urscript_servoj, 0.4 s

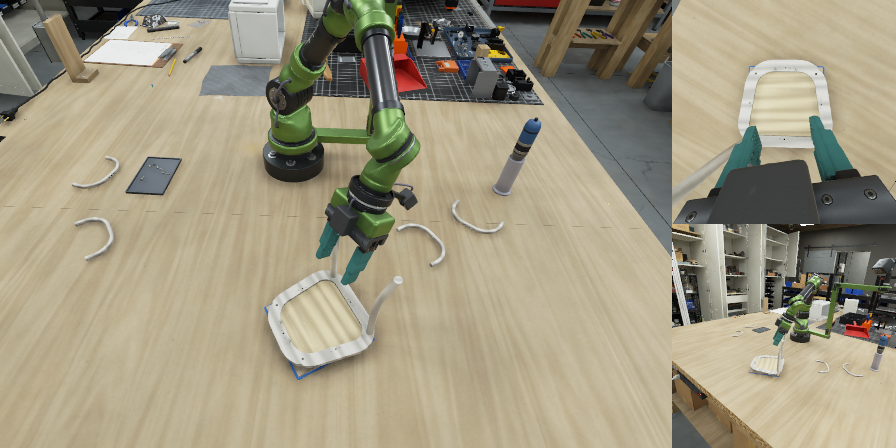R joints -54 33 -42 89 -19 66 51, 470 123 162, 25 -31 -92, -76 -65 1, 56. Camera 835 110 656, -68 1 -73, -2 100 3
servoj([-0.9487, 0.5824, -0.7329, 1.5620, -0.3255, 1.1432, 0.8929])
rq_move(103)

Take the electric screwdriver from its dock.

servoj([-0.9580, 0.5180, -0.5858, 1.5479, -0.3726, 1.1542, 0.7222])
